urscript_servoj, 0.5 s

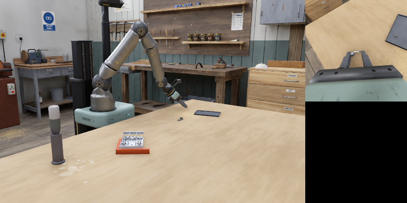R joints -32 31 24 131 23 -28 153, 360 424 19, 44 55 -71, 77 -63 0, 33. Torso joints 400. Base. Camera 1256 -1092 430, -59 78 -22, 80 61 0
servoj([-0.5640, 0.5490, 0.4240, 2.2924, 0.3970, -0.4915, 2.6683])
rq_move(178)
set_torso([0.400])
set_base([0.000, 0.000, 0.0000])

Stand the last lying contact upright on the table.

servoj([-0.5731, 0.4221, 0.4159, 2.2908, 0.4718, -0.3709, 2.6321])
rq_move(183)
set_base([0.000, 0.000, 0.0001])
